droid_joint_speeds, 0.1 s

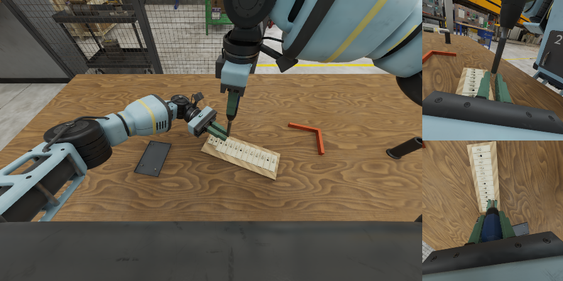R joints 131 21 -84 96 101 -99 3, 486 -56 1015, 1 0 -100, -96 29 -1, 28. L joints 99 14 -91 55 -16 81 -106, 492 -48 877, -59 -80 -10, -81 59 0, 12. Torso joints 373. Base. Head 0 55. Camera 199 0 1264, 57 0 -82, 0 -100 0

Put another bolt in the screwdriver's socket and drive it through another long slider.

[-0.09, 0.01, -0.05, 0.03, -0.05, 0.06, 0.00, 1.00, -0.11, -0.07, 0.00, -0.15, -0.03, 0.06, -0.07, 0.89, 0.037, 0.000, 0.000, 0.00, 0.00, 0.00]
